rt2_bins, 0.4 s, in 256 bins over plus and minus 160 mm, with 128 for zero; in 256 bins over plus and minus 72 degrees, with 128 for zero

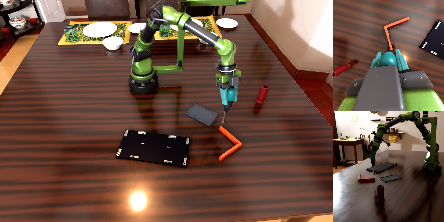R 387 372 194, 32 14 -94, 39 -92 0, 40. Camera 1111 41 865, -71 6 -70, 9 100 0

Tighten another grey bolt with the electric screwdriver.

0 166 62 129 128 128 121 175
